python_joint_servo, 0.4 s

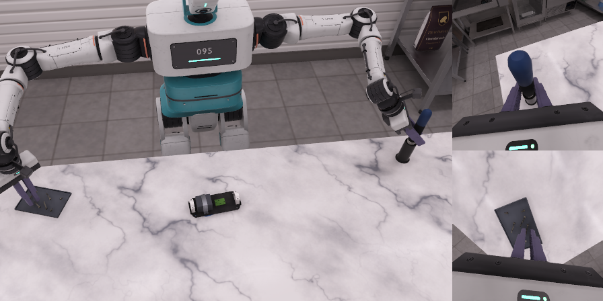R joints 80 85 -87 82 -90 83 -44, 391 -585 798, 0 0 -100, 65 -76 0, 12. L joints 61 93 -70 106 43 -82 95, 395 680 872, 19 68 -71, 96 -27 0, 31. Torso joints 276. Base. Camera 1164 -101 1821, -65 11 -76, 16 99 0
right.servo_j([1.390, 1.486, -1.512, 1.430, -1.569, 1.447, -0.760])
right.gripper.move(0.012)
left.servo_j([1.063, 1.625, -1.229, 1.849, 0.758, -1.429, 1.657])
left.gripper.move(0.031)
torso.move(0.276)
base.move(0.000, 0.000, 0.000)

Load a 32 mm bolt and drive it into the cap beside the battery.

right.servo_j([1.354, 1.468, -1.529, 1.411, -1.557, 1.403, -0.763])
right.gripper.move(0.009)
left.servo_j([1.062, 1.625, -1.229, 1.848, 0.757, -1.426, 1.660])
left.gripper.move(0.000)
